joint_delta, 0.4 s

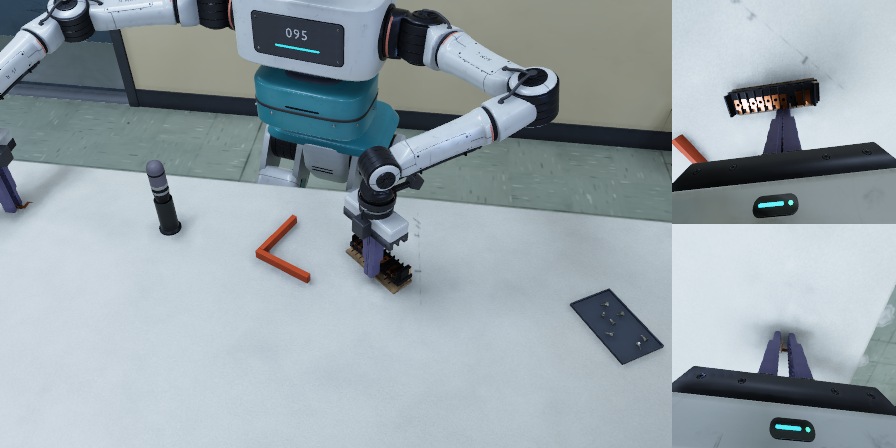R joints 92 61 -109 54 -79 77 -110, 506 -564 12, 0 0 -100, -98 -21 0, 14. L joints 100 55 -112 109 -89 75 -158, 434 263 27, 1 0 -100, 51 86 0, 0. Torso joints 268. Base. Camera 1229 467 961, -67 -24 -70, -33 94 0

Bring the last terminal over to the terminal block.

L497502499501496497500501 B500500500
